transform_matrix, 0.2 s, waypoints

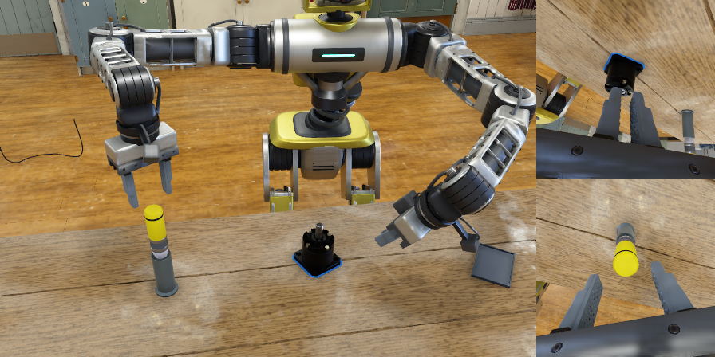R 451 -384 1011, -1 0 -100, 58 -81 0, 56. L 485 49 921, -42 -40 -81, 70 -71 -1, 12. Base. Camera 1177 -194 1535, -82 3 -57, 3 100 0
right matrix: 0.812 0.583 -0.009 0.451 0.583 -0.812 -0.001 -0.384 -0.008 -0.004 -1.000 1.011; gripper: 0.056
left matrix: 0.573 0.704 -0.421 0.485 0.577 -0.710 -0.403 0.049 -0.582 -0.012 -0.813 0.921; gripper: 0.012
base: 0.000 0.000 0.000

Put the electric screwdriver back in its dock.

right matrix: 0.812 0.583 -0.010 0.451 0.583 -0.812 -0.003 -0.384 -0.010 -0.004 -1.000 1.019
